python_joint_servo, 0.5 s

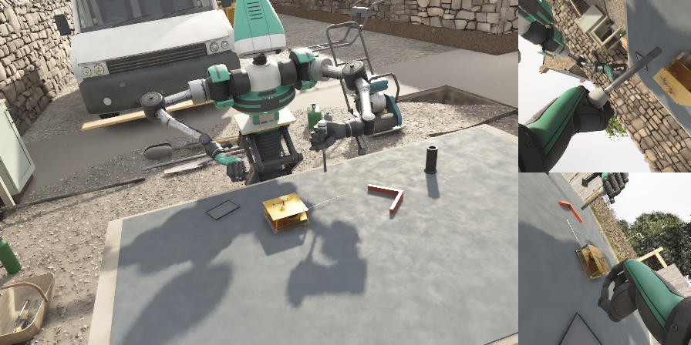R joints 98 87 -113 125 18 -15 43, 508 -253 858, 49 2 -87, 67 63 39, 0, tips 18 41 105, 19 54 107, 6 45 63, -10 43 56, -22 42 51. L joints 102 27 -114 55 17 71 -19, 636 2 1003, 50 -87 -3, 87 49 7, 0, tips 35 -65 102, 20 -38 68, 5 -37 68, -9 -32 64, -22 -31 61. Torso joints 207. Base. Camera 1747 -413 1563, -86 17 -47, 26 96 -14
right.servo_j([1.713, 1.523, -1.972, 2.185, 0.313, -0.261, 0.751])
right.gripper.move(0.000)
right.move_thumb(0.018, 0.041, 0.105)
right.move_index(0.019, 0.054, 0.107)
right.move_middle(0.006, 0.045, 0.063)
right.move_ring(-0.010, 0.043, 0.056)
right.move_little(-0.022, 0.042, 0.051)
left.servo_j([1.778, 0.476, -1.982, 0.967, 0.289, 1.247, -0.336])
left.gripper.move(0.000)
left.move_thumb(0.035, -0.065, 0.102)
left.move_index(0.020, -0.038, 0.068)
left.move_middle(0.005, -0.037, 0.068)
left.move_ring(-0.009, -0.032, 0.064)
left.move_little(-0.022, -0.031, 0.061)
torso.move(0.207)
base.move(0.000, 0.000, 0.000)

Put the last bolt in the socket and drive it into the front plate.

right.servo_j([1.649, 1.530, -1.909, 2.235, -0.129, -0.160, 0.848])
right.move_thumb(0.019, 0.044, 0.103)
right.move_index(0.020, 0.051, 0.105)
right.move_middle(0.006, 0.044, 0.063)
right.move_ring(-0.010, 0.044, 0.056)
right.move_little(-0.021, 0.041, 0.051)
left.servo_j([1.782, 0.477, -1.984, 0.970, 0.287, 1.244, -0.330])
left.move_thumb(0.034, -0.070, 0.099)
left.move_index(0.022, -0.044, 0.056)
left.move_middle(0.005, -0.043, 0.056)
left.move_ring(-0.010, -0.042, 0.055)
left.move_little(-0.022, -0.041, 0.048)
